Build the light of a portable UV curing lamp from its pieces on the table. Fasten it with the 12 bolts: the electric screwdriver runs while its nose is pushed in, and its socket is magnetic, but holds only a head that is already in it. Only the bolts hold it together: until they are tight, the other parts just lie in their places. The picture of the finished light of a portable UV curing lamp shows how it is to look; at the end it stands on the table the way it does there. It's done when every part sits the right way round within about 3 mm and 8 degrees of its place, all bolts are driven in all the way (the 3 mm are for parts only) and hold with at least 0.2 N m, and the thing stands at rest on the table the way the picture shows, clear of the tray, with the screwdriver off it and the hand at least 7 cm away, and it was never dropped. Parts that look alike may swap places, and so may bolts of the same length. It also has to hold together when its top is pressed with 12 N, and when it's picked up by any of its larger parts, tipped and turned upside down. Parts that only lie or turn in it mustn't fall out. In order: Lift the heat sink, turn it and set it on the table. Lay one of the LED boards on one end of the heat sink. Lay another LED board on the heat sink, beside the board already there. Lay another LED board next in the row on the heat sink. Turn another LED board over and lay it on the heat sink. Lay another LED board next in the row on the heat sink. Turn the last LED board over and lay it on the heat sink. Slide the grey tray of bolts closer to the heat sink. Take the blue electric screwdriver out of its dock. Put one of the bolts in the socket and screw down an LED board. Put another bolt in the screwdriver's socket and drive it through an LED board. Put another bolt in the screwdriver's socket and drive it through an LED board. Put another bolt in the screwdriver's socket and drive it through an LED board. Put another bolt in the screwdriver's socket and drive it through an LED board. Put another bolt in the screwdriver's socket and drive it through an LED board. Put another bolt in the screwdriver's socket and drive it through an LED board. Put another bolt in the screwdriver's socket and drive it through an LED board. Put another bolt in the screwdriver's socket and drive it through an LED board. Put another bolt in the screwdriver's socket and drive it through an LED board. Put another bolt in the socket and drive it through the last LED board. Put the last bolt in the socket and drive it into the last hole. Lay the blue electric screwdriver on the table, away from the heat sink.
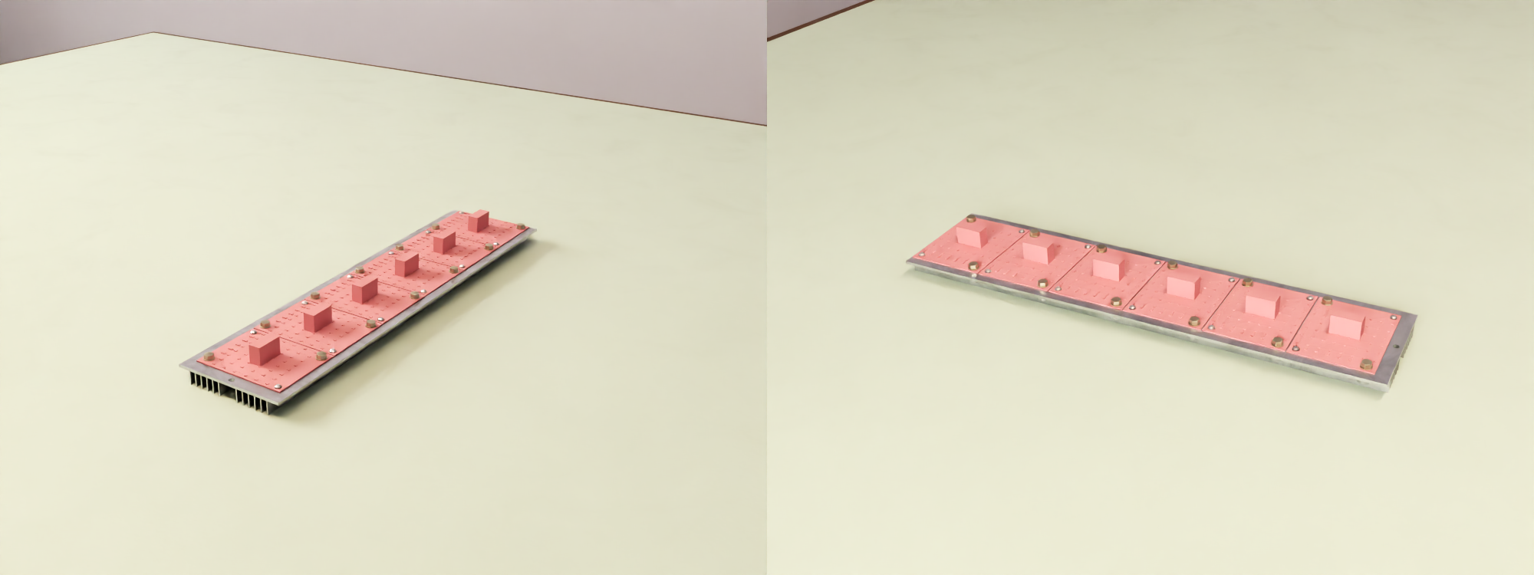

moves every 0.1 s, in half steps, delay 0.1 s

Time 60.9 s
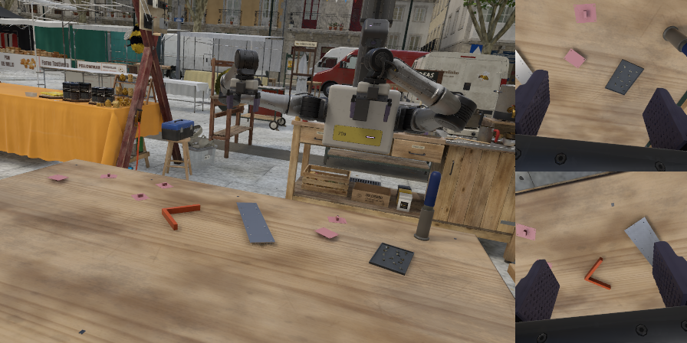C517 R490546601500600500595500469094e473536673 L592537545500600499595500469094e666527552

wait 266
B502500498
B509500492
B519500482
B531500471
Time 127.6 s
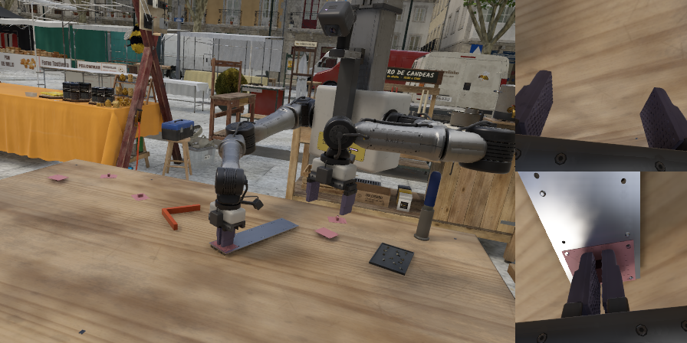C517 R487625480500600500570500429007e491565561 L549582459499600499569500428088e631537448

hold
hold
hold
hold
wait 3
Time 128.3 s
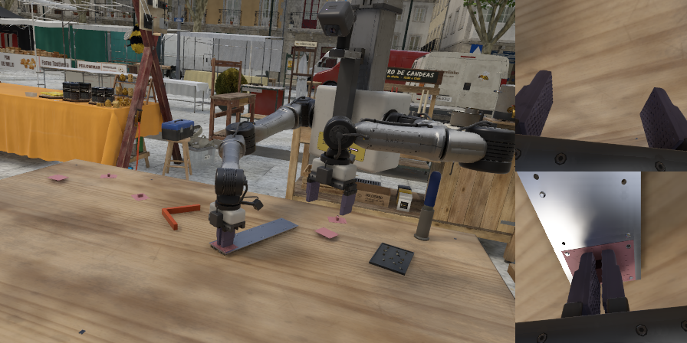C517 R487625480500600500570500429007e491565561 L549583459499600499569500428088e631537448

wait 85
R500502500500500500514
R500502500500500500511
hold
hold
hold
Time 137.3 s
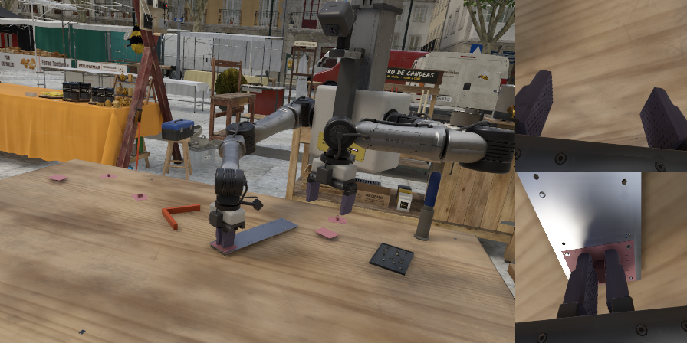C517 R487625480500600500570500429016e491566561 L549582459499600499569500428088e631537448

hold
R501496498
R500484500
R500468500
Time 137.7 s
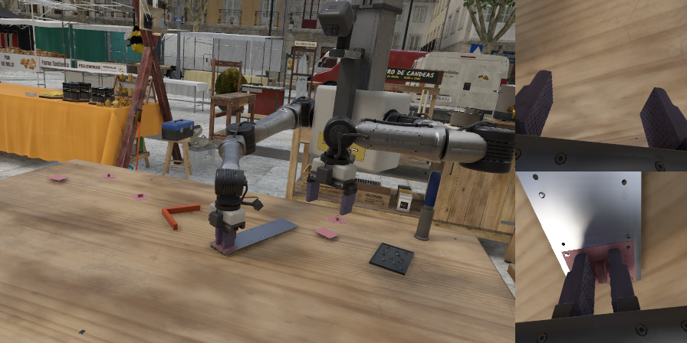C517 R487625480500600500570500429018e491566561 L549582459499600499569500428088e631537448

R500448500
R499438502
R499444502
R500460500
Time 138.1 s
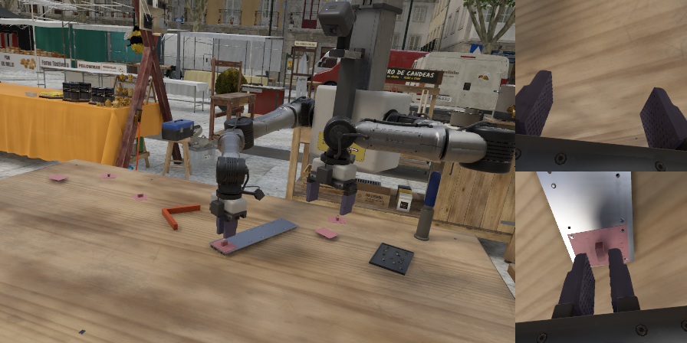C517 R488616480500600500570500429018e489561562 L549582459499600499569500428088e631537448

R503480499500500500500
hold
hold
hold
